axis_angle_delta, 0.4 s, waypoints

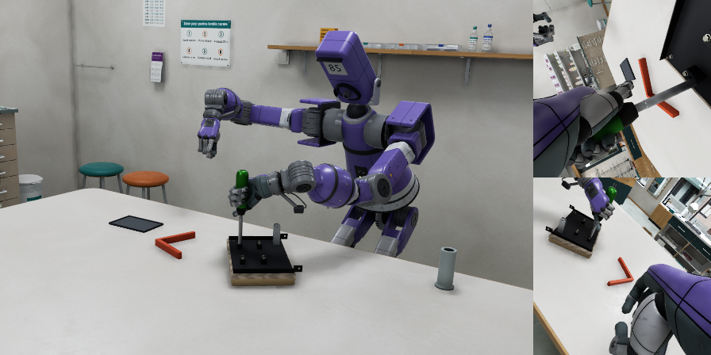R 499 -330 964, 0 0 -100, 87 49 1, 6, tips 18 32 106, 18 62 108, 7 43 74, -10 40 66. L 768 -10 918, 88 -32 -34, 37 92 10, 0, tips 65 -95 79, 21 -31 72, 5 -28 60, -10 -25 53. Base. Camera 1763 924 1324, -76 -61 -23, -63 77 4

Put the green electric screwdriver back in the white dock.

right position: 0.0 0.0 0.0; gripper: 0.6; thumb: 0.0 0.0 0.0; index: 0.0 0.0 -0.1; middle: 0.0 0.0 -0.1; ring: 0.0 0.0 0.0
left position: 0.1 0.4 0.0; rotation: 0.00 0.00 1.00 3.5; thumb: 0.0 0.0 0.1; index: 0.1 0.0 -0.5; middle: 0.0 -0.3 -0.1; ring: -0.1 -0.4 -0.3
base: 0.0 0.0 0.0
